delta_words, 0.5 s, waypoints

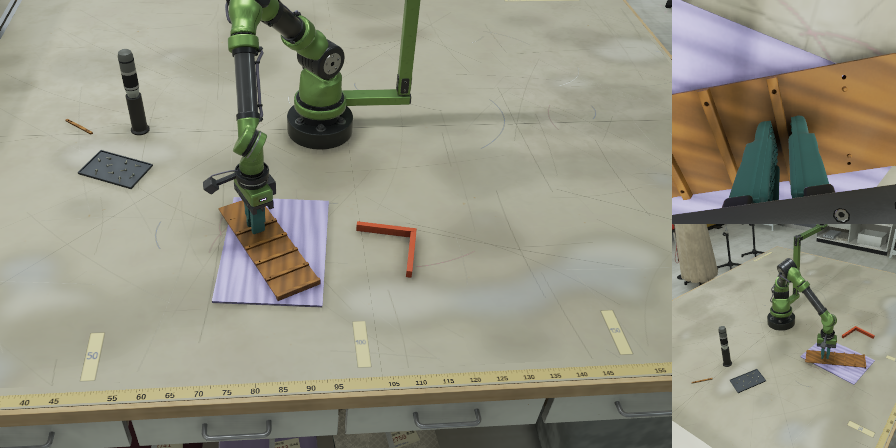R -150 1053 1119, 0 100 0, -49 0 87, 15. Camera 1079, 2 68 73, 100 -2 0

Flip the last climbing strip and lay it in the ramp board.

R left 10 up 19 away 8 tipaway 1 cw 2 tipleft 1
